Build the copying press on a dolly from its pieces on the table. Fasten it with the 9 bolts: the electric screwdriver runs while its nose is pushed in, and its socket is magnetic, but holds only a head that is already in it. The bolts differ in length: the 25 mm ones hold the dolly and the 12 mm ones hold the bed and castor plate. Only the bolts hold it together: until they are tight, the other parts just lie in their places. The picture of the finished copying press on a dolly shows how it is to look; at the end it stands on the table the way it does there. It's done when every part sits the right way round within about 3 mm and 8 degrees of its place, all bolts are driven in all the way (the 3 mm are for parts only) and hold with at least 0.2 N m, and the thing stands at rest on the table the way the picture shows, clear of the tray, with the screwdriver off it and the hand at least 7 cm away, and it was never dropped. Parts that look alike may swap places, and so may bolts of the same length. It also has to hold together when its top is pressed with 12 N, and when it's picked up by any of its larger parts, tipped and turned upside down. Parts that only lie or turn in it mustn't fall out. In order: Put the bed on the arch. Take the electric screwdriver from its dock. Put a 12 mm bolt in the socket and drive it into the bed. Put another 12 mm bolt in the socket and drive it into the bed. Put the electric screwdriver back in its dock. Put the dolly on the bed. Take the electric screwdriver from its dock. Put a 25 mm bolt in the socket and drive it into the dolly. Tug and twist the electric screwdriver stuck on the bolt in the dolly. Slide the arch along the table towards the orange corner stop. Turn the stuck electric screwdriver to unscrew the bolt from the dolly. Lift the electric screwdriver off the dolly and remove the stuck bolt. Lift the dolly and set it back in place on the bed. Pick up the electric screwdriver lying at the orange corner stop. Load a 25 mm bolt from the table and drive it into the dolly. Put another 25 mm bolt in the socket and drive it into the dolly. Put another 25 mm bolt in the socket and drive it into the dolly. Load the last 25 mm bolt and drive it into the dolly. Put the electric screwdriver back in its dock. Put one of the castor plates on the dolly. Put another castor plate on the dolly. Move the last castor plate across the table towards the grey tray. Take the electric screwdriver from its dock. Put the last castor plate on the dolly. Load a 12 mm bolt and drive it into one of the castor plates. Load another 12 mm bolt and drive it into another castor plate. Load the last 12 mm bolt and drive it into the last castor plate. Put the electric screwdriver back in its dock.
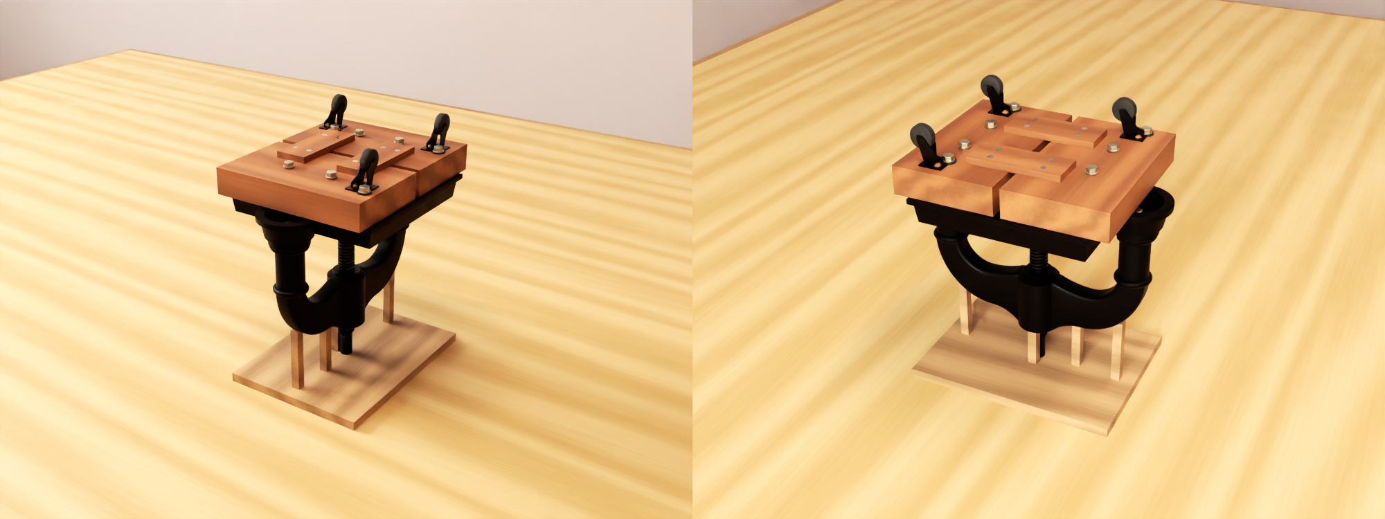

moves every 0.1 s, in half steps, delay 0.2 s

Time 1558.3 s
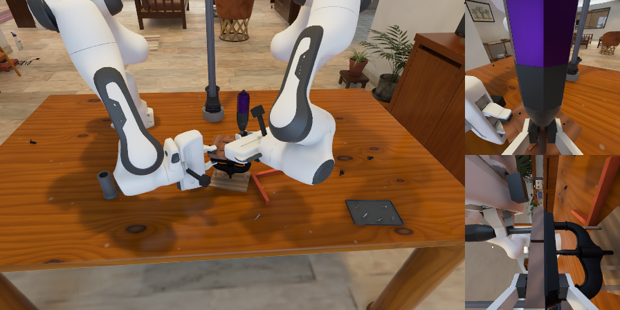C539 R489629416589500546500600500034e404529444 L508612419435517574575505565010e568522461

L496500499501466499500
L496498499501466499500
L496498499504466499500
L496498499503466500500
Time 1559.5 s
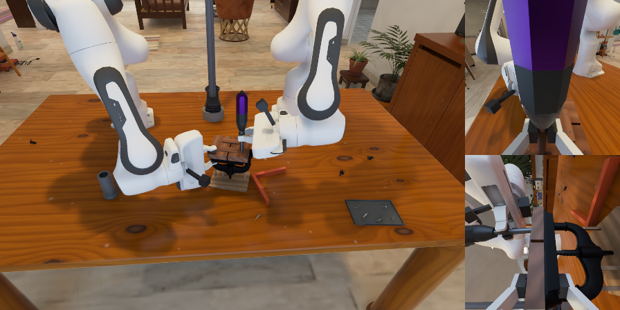C539 R489629416589500545500600500034e404529444 L507612417402517506507504600010e570507481

L496500496504468499500
L497500494504466499500
L497500494503464500500
L496498493503464500500
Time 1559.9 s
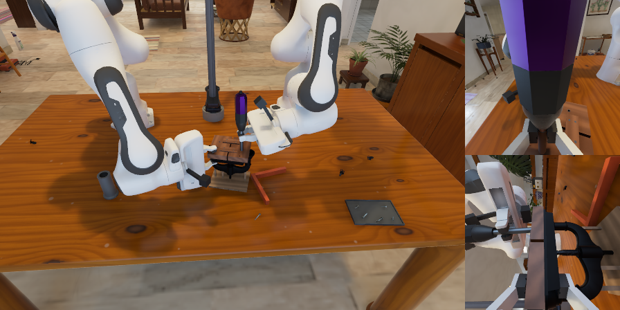C539 R490629416589500546499600500034e404529444 L506612416404517479480505598010e568503489

L497498494504470501500
L497498494503476503500
L497498494501484501500
hold
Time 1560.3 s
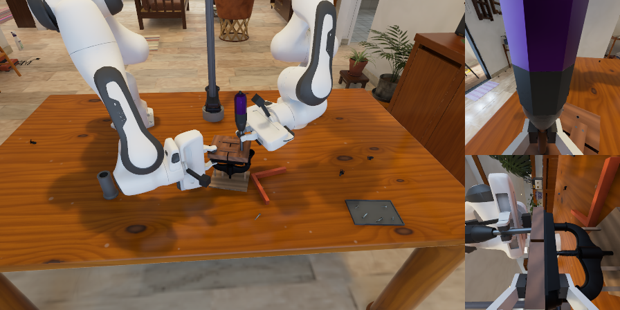C539 R490629416589500546500600500033e404529444 L507612416411518457457505590010e566501496

hold
hold
hold
hold
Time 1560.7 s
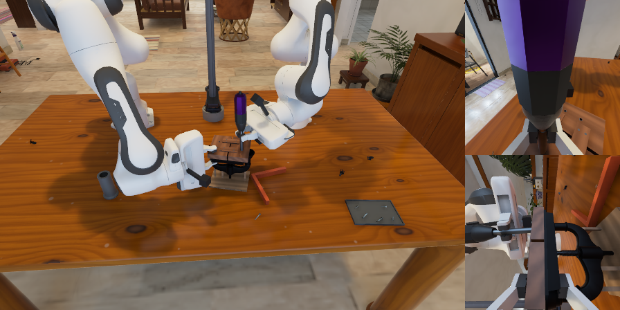C539 R490629416589500546500600500033e404529444 L507612415414518452452506588010e565501498

hold
L496500496503500503500
hold
L496500499
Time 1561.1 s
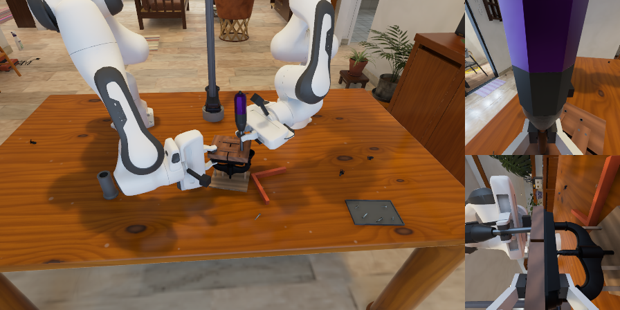C539 R490629416589500546500600500034e404529444 L507612415414518453453506588010e565501498

hold
hold
hold
hold
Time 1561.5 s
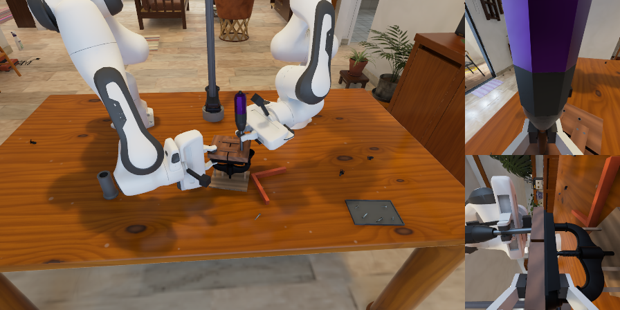C539 R490629416589500545500600500033e404529444 L507612416413518454454505589010e565501497

hold
hold
hold
hold
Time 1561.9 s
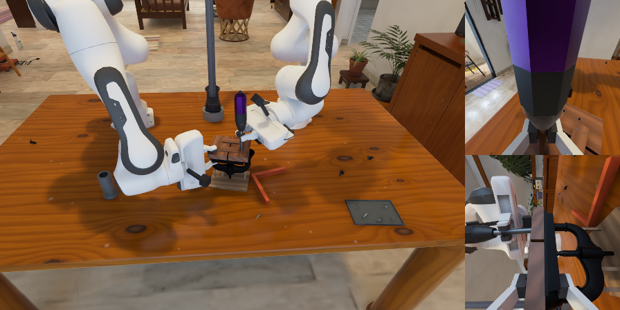C539 R490629416589500546500600500033e404529444 L507612416413518454454505589010e565501497

hold
hold
hold
hold
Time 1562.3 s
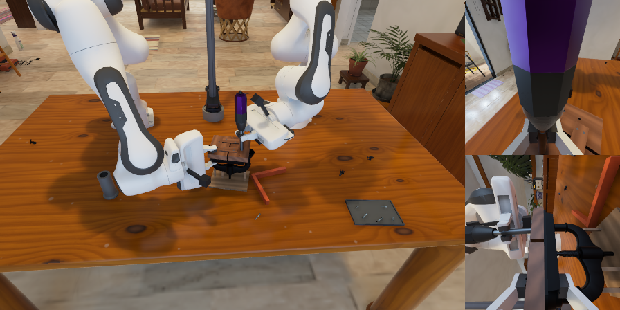C539 R490629416589500546500600500033e404529444 L507612416413518454454504589010e565501497

hold
hold
hold
hold
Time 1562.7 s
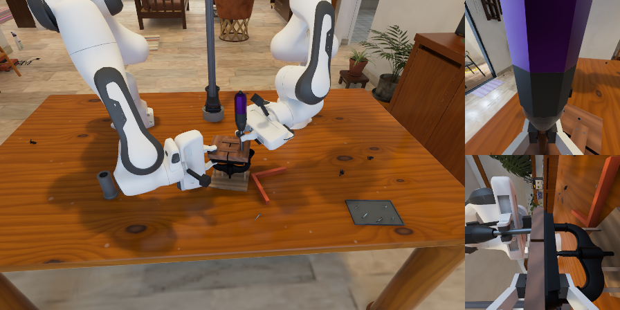C539 R490629416589500546500600500033e404529444 L506612416413517454454505589010e565501497

hold
hold
hold
hold
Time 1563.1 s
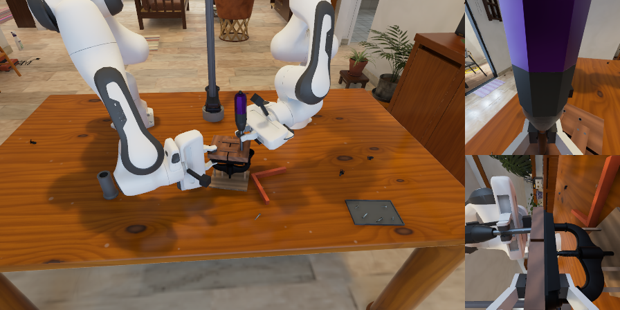C539 R490629416589500546500600501034e404529444 L506612416413518453454505588010e565501497

hold
hold
hold
hold
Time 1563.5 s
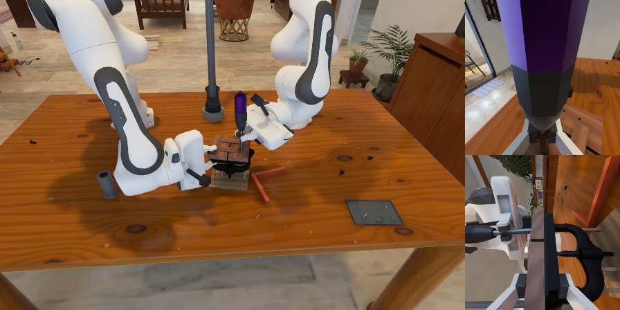C539 R490629416589500546500600500034e404529444 L506612416413518453453505588010e565501497

hold
hold
hold
hold
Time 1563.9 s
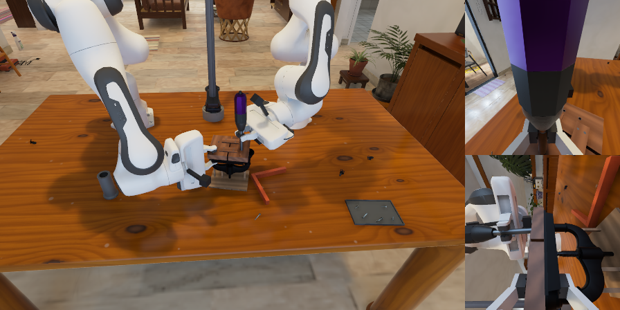C539 R490629416589500546500600501034e404529444 L506612416413518454454504589010e565501497

hold
hold
hold
hold
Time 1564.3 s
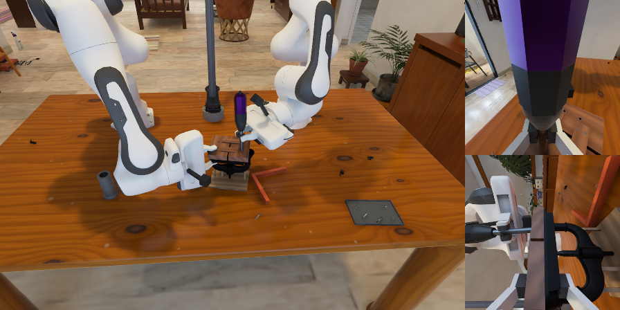C539 R490629416589500546500600500034e404529444 L506612416413518453453505588010e565501497

hold
hold
hold
hold
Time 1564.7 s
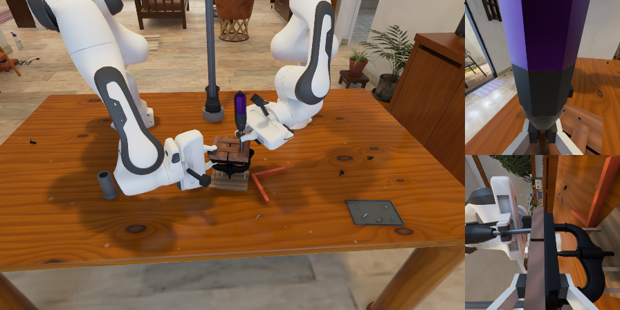C539 R490629416589500546500600500033e404529444 L506612416413518454454504589010e565501497

hold
hold
hold
hold
